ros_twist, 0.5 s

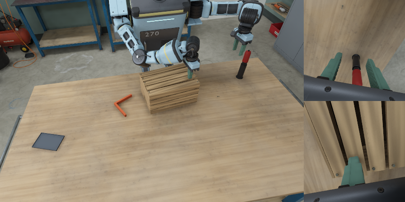R 463 118 174, 2 1 -100, -98 -17 -2, 0. L 397 420 266, 0 0 -100, -99 -16 0, 52. Base. Camera 1331 -203 931, -68 7 -73, 15 99 -4

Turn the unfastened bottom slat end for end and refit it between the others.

right_twist: {linear: {x: -0.006, y: -0.001, z: 0.000}, angular: {x: 0.00, y: 0.00, z: 0.00}}
right_gripper: {position: 0.000}
left_twist: {linear: {x: 0.000, y: 0.000, z: 0.000}, angular: {x: 0.00, y: 0.00, z: 0.00}}
left_gripper: {position: 0.052}
cmd_vel: {linear: {x: 0.000, y: 0.000}, angular: {z: 0.000}}
